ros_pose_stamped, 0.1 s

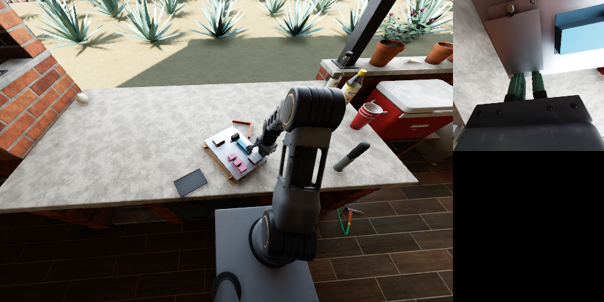R 464 -65 52, -2 3 -100, 85 53 0, 15. Base. Head -4 54. Camera 13 161 716, 59 -4 -81, -7 -100 0
pose: {position: {x: 0.4645, y: -0.0647, z: 0.0515}, orientation: {x: -0.487, y: -0.873, z: -0.007, w: 0.016}}
gripper: {position: 0.0148}
base: {forward: 0.0000, left: 0.0000, turn_left: 0.000}
head: {pan: -0.069, tilt: 0.943}

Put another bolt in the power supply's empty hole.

pose: {position: {x: 0.4643, y: -0.0646, z: 0.0515}, orientation: {x: -0.487, y: -0.873, z: -0.007, w: 0.016}}
gripper: {position: 0.0210}
head: {pan: -0.071, tilt: 0.943}
